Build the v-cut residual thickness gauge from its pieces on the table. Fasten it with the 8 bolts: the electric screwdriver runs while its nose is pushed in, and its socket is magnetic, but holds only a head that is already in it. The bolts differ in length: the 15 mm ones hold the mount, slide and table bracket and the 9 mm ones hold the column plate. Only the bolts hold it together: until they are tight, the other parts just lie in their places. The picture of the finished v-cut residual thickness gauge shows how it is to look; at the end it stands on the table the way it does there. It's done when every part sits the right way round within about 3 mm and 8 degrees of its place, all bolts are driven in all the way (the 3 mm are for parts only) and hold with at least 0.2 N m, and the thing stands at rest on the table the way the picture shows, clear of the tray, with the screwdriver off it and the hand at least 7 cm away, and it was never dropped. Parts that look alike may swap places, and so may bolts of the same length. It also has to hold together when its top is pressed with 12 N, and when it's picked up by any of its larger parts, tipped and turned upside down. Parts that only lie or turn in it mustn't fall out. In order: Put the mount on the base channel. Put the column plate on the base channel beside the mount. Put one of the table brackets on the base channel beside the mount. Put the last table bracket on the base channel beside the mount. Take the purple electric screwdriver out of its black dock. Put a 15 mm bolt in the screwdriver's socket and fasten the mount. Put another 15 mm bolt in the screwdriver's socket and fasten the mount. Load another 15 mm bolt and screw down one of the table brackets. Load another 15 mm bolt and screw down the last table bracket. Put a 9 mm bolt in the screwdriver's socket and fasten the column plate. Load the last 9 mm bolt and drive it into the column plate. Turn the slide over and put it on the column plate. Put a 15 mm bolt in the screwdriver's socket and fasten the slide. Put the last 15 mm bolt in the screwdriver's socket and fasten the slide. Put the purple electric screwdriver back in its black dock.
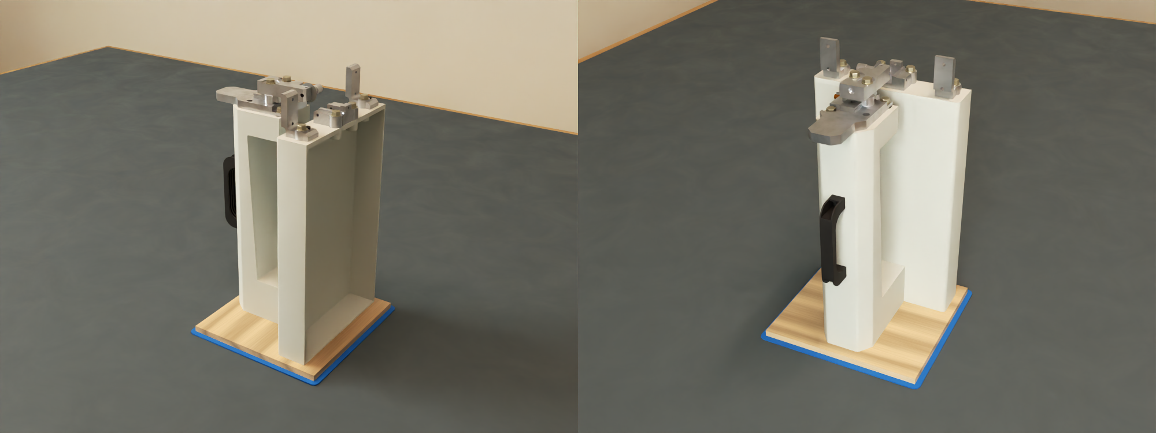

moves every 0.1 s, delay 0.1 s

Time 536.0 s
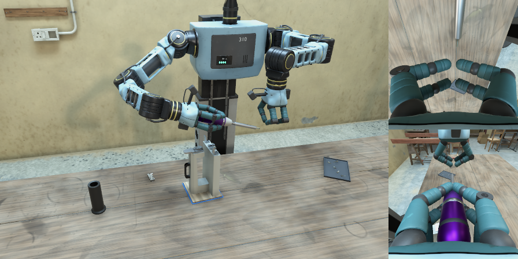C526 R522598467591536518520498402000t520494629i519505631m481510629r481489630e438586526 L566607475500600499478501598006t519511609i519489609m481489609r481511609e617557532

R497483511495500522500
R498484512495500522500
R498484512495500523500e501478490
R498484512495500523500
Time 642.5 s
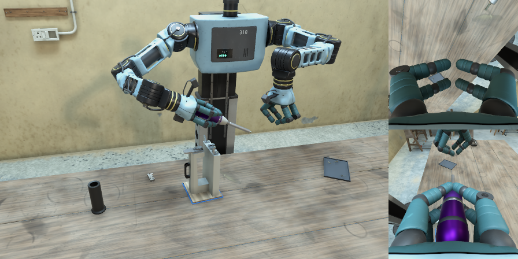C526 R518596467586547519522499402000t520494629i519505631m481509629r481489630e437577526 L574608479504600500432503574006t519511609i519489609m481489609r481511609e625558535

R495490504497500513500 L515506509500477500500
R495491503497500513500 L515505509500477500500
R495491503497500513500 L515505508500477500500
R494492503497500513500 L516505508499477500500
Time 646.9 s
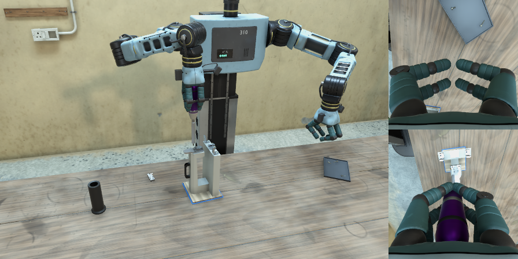C526 R500589472502600501523501403000t520494629i519505631m481509629r481489630e441555516 L625637501499600502561502421006t519511609i519489609m481489609r481511609e658571570

L512510507500477500500
L512509507500477500500
L512509507500477500500
L512509507500477500500
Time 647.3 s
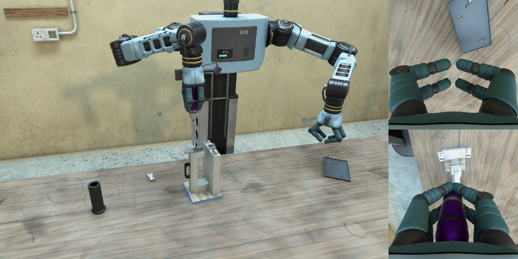C526 R500589472502600501523501403000t520494629i519505631m481509629r481489630e441555516 L629640503499600502581502441006t519511609i519489609m481489609r481511609e659572573

L512510506500477500500
L513510507500477500500
L512510507500477500500
L512509506500477500500
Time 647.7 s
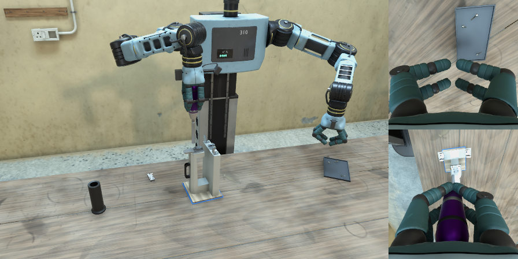C526 R500589472502600501523501403000t520494629i519505631m481509629r481489630e441555516 L633644505498600502593502462006t519511609i519489609m481489609r481511609e660572575

L510508505500481500500
L507505504500488500500
hold
hold
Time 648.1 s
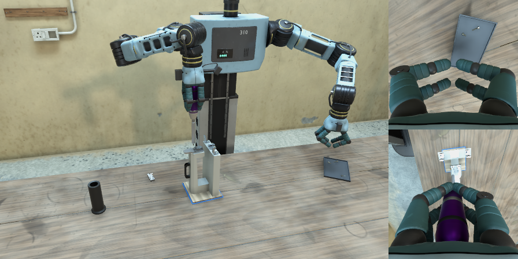C526 R500589472502600501523501403000t520494629i519505631m481509629r481489630e441555516 L637647506498600501599503485006t519511609i519489609m481489609r481511609e660573577

hold
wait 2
L500500501500499500500
L504503503500492500500
L508507505500484500500
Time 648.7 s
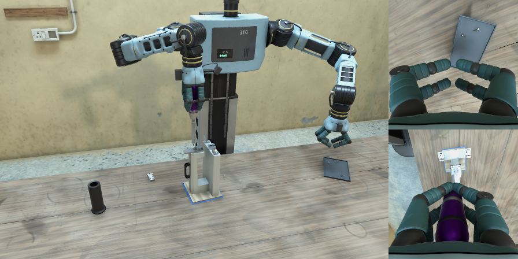C526 R500589472502600501523501403000t520494629i519505631m481509629r481489630e441555516 L637647507498600501599503486006t519511609i519489609m481489609r481511609e660573577

L510510506500479499500
L510510506500477499500
L510510505500477500500
L510511506500477500500e500499502
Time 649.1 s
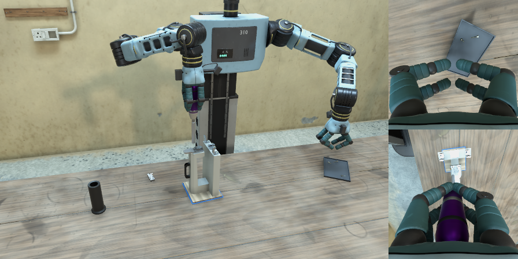C526 R500589472502600501523501403000t520494629i519505631m481509629r481489630e441555516 L640650508498600501600502507006t519511609i519489609m481489609r481511609e661573579

L510511506500477500500
L510511506500477500500
L510512507500477500500
L509512506500477500500
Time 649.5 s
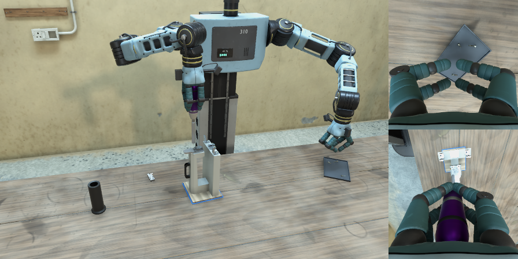C526 R500589472502600501523501403000t520494629i519505631m481509629r481489630e441555516 L644654510498600501594502534006t519511609i519489609m481489609r481511609e661573580

L509513506500477500500
L508513505500477500500
L507513505501477500500
L507513504501477500500
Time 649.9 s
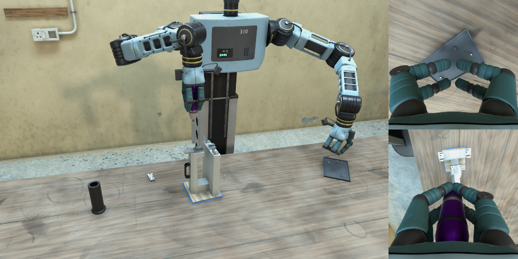C526 R500589472502600501523501403000t520494629i519505631m481509629r481489630e441555516 L647659512497600500579502562006t519511609i519489609m481489609r481511609e661575582

L506513503500478500500
L505513502500479500500
L504512502500481499500
L503511502500483500500
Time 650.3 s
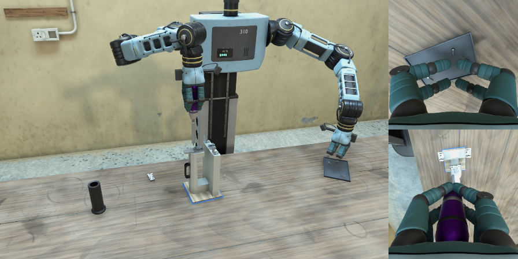C526 R500589472502600501523501403000t520494629i519505631m481509629r481489630e441555516 L649664513497600500560502580006t519511609i519489609m481489609r481511609e660577581

L502509502500486500500
L501507502500489500500
L501505502500492500500
L500504502500494500500
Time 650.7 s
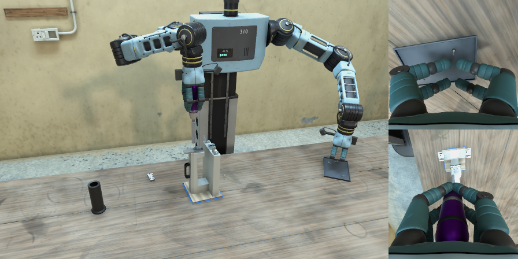C526 R500589472502600501523501403000t520494629i519505631m481509629r481489630e441555516 L650667513497600500546501589006t519511609i519489609m481489609r481511609e659578581

L500502501500496500500
hold
hold
hold
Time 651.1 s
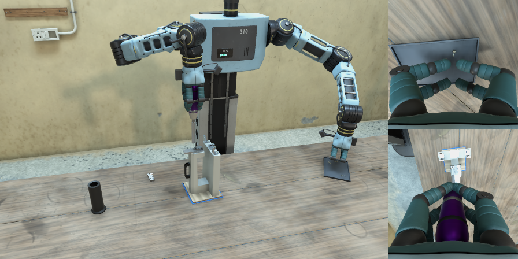C526 R500589472502600501523501403000t520494629i519505631m481509629r481489630e441555516 L650668513497600500542501591006t519511609i519489609m481489609r481511609e659579581

hold
hold
hold
hold
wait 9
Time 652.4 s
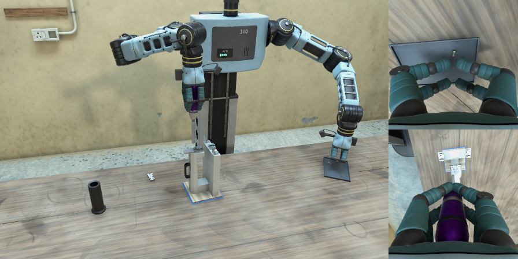C526 R500589472502600501523501403000t520494629i519505631m481509629r481489630e441555516 L650668513497600500542501591006t519511609i519489609m481489609r481511609e659579581

hold
hold
hold
hold
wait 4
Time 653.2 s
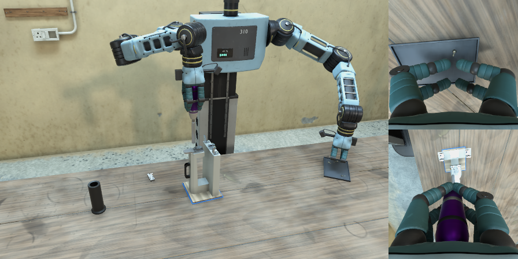C526 R500589472502600501523501403000t520494629i519505631m481509629r481489630e441555516 L650668513497600500542501591006t519511609i519489609m481489609r481511609e659579581

hold
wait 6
R499500501
R498501501
R498504502
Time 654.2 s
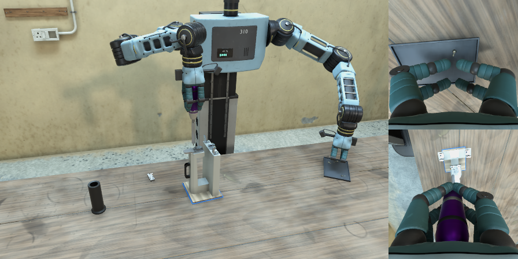C526 R500590472502600501523501403000t520494629i519505631m481509629r481489630e441555517 L650668513497600500542501591006t519511609i519489609m481489609r481511609e659579581

R499505502
R499505502
R499503501
hold
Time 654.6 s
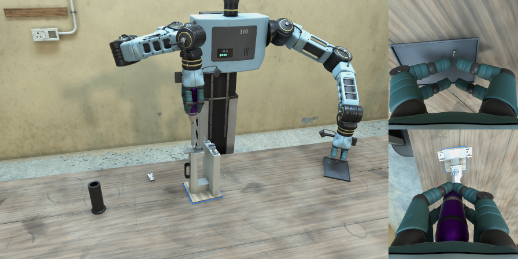C526 R500592472502600501523501403000t520494629i519505631m481509629r481489630e440556517 L650668513497600500542501591006t519511609i519489609m481489609r481511609e659579581

hold
hold
R500499502
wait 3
R499499501
hold
R499500500
R499501500
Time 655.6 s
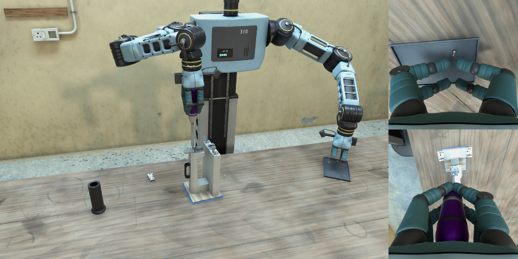C526 R500592472502600501523501403000t520494629i519505631m481509629r481489630e440556517 L650668513497600500542501591006t519511609i519489609m481489609r481511609e659579581

R500502500
R500502501
R500502502
hold
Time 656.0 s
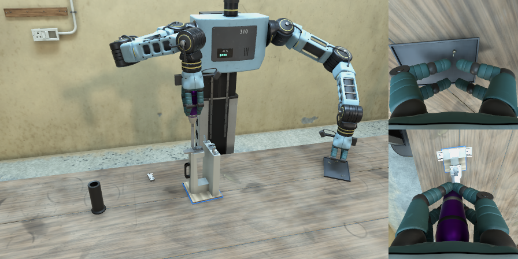C526 R500593472502600501523501403000t520494629i519505631m481509629r481489630e440556517 L650668513497600500542501591006t519511609i519489609m481489609r481511609e659579581

R499500502
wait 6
R500500501
R500501501
R499502501
R499502502
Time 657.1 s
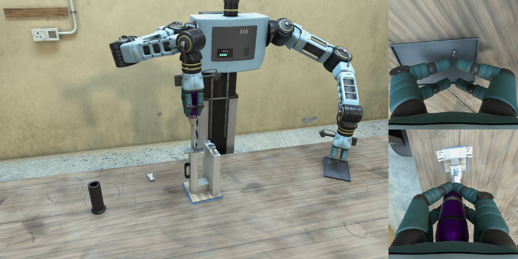C526 R500594472502600501523501403000t520494629i519505631m481509629r481489630e440556517 L650668513497600500542501591006t519511609i519489609m481489609r481511609e659579581

hold
R500503501
hold
hold
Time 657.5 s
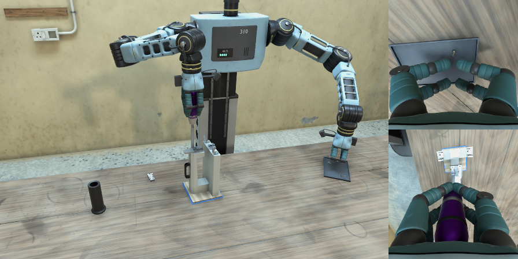C526 R500594472502600501523501403000t520494629i519505631m481509629r481489630e440556517 L650668513497600500542501591006t519511609i519489609m481489609r481511609e659579581

hold
hold
R499502501
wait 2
R499502501
R499503501
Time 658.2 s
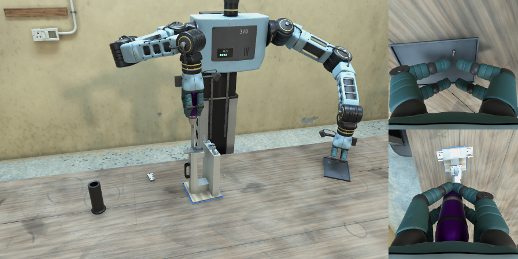C526 R500594472502600501523501403000t520494629i519505631m481509629r481490630e440557517 L650668513497600500542501591006t519511609i519489609m481489609r481511609e659579581

hold
hold
hold
hold
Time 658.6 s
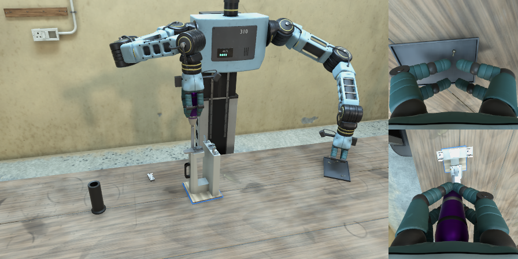C526 R500595472502600501523501403000t520494629i519505631m481509629r481490630e440557517 L650668513497600500542501591006t519511609i519489609m481489609r481511609e659579581

hold
hold
R499503501
hold
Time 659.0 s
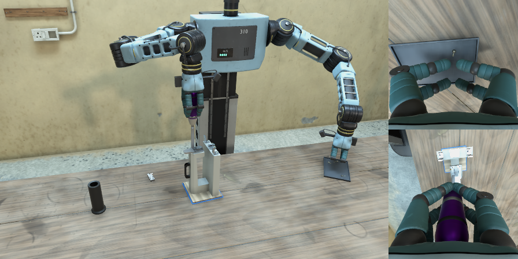C526 R500595472502600501523501403000t520494629i519505631m481509629r481490630e440557517 L650668513497600500542501591006t519511609i519489609m481489609r481511609e659579581

hold
hold
hold
hold
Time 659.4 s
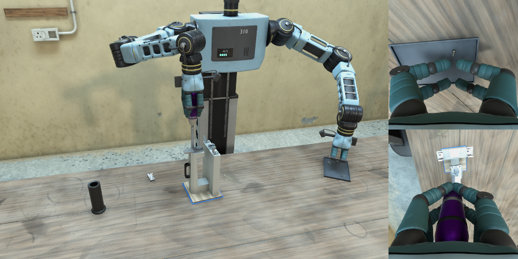C526 R500595472502600501523501403000t520494629i519505631m481509629r481490630e440557517 L650668513497600500542501591006t519511609i519489609m481489609r481511609e659579581

hold
hold
R500503500
hold
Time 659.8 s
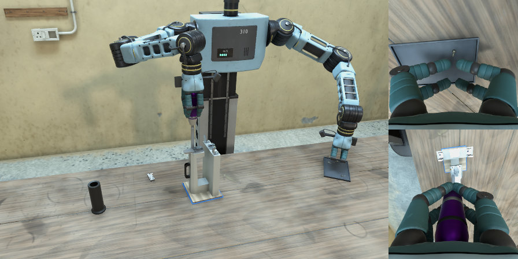C526 R500595472502600501523501403000t520494629i519505631m481509629r481490630e440557517 L650668513497600500542501591006t519511609i519489609m481489609r481511609e659579581

R499503501
R499503501
hold
hold
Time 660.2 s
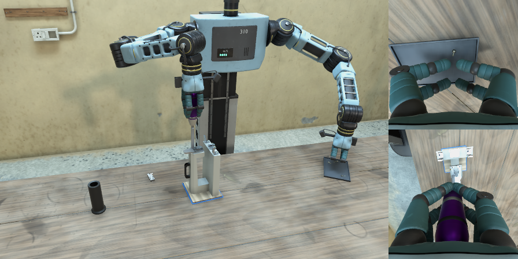C526 R500595472502600501523501403000t520494629i519505631m481509629r481490630e440557517 L650668513497600500542501591006t519511609i519489609m481489609r481511609e659579581

R499503501
hold
hold
hold
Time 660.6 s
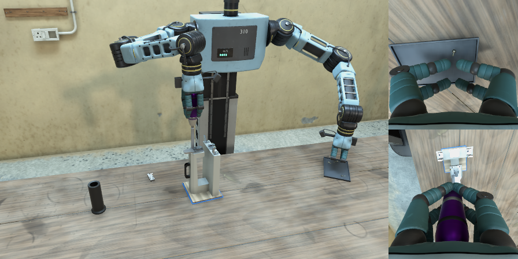C526 R500595472502600501523501403000t520494629i519505631m481509629r481490630e440557517 L650668513497600500542501591006t519511609i519489609m481489609r481511609e659579581

hold
hold
hold
R500503501
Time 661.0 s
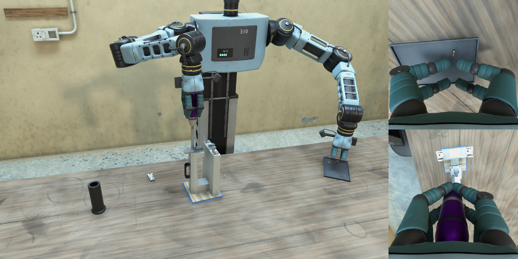C526 R500595472502600501523501403000t520494629i519505631m481509629r481490630e440557517 L650668513497600500542501591006t519511609i519489609m481489609r481511609e659579581

hold
hold
hold
Rm500488495
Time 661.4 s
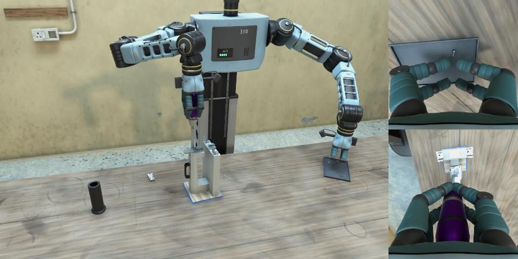C526 R500596472502600501524501403000t520493629i519505631m481510629r481490630e440557517 L650668513497600500542501591006t519511609i519489609m481489609r481511609e659579581

hold
hold
hold
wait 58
R499502501
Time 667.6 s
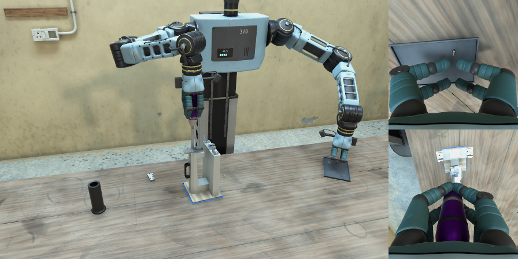C526 R500596472502600501523501403000t520493629i519505631m481510629r481490630e440557517 L650668513497600500542501591006t519511609i519489609m481489609r481511609e659579581

R499501501 L499501500500503499500
R498499501 L499502500500507499500
R498495501 L498504499500513500500
R499491501 L497506499499518500500
R499486501 L496507498499522500500
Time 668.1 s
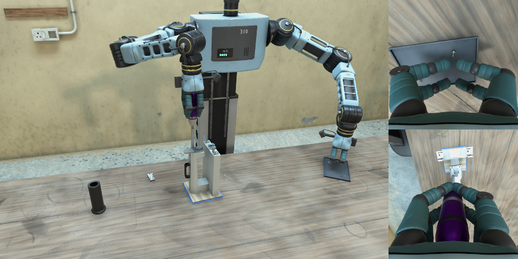C526 R500595472502600501523501403000t520493629i519505631m481510629r481490630e440557517 L650669513497600500550501586006t519511609i519489609m481489609r481511609e658580580

R500480502 L496508499499522499500
R500479503 L497509500500518499500
R501483503 L498510501500513500500
R500487501 L498510500500507500500
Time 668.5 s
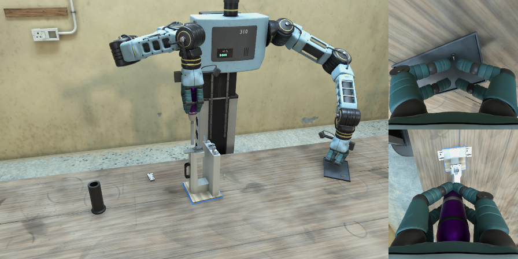C526 R500589472502600501523501403000t520494629i519505631m481510629r481490630e441555517 L649672512498600500570501572006t519511609i519489609m481489609r481511609e657581578

R500491501 L499509500
L499507500
L500505501
L500505501
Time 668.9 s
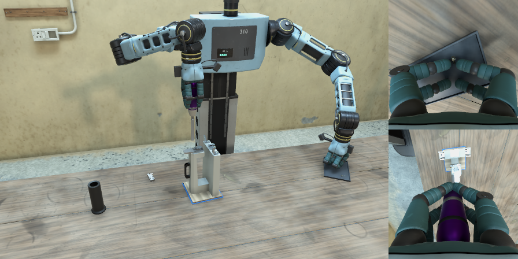C526 R500587473502600501523501403000t520494629i519505631m481510629r481490630e441554516 L649675512498600500573501569006t519511609i519489609m481489608r481510608e656582578

Lt500496500i500504500m500504501r500496501
R501499500 L500504501t500496501i500504501
Lt500496501i500504501
Lt500496501i500504501m500503502r500497502
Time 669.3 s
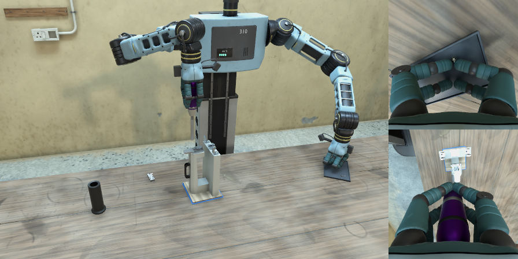C526 R500587472502600501523501403000t520494629i519505631m481510629r481490630e441554516 L649675511498600500573501569000t519508608i519492608m481492607r481507607e656582577

Lt500498499i500503498m500503499r500497499
Lt500498498i500504497m500505497r500495497
Lt500499499i500502498m500503498r500497498
Li500503499m500503499r500496499
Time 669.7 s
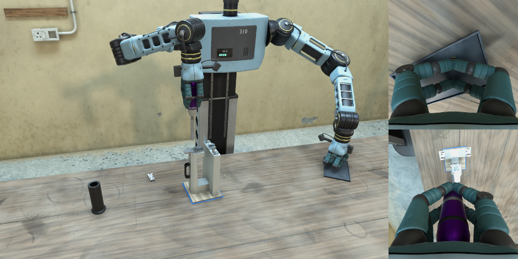C526 R500587472502600501523501403000t520494629i519505631m481510629r481490630e441554516 L649675511498600500573501569000t519505607i519495607m481494607r481506607e656582577

hold
L500502502
L501497502r500497499
L501493501
L501489501t500498499m500504498
L500488501i500503498r500496498
